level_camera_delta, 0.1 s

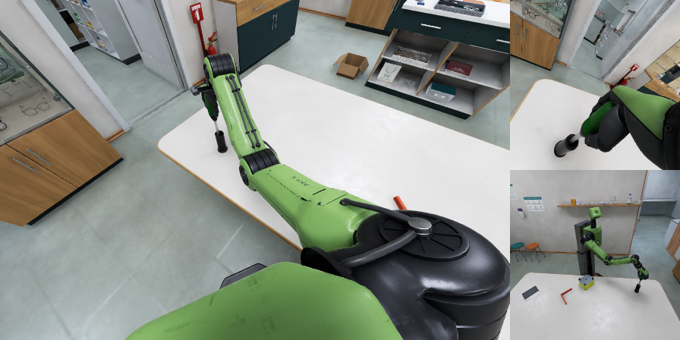R -156 450 573, 1 100 0, -52 1 85, 28, tips 15 24 124, 24 68 125, 6 66 125, -10 43 56. Base. Head -22 56. Camera 1435, 0 83 56, 100 0 0

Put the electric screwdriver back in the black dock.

R502529500500500500485t503532488i497481494m500488495r500500500 E500499
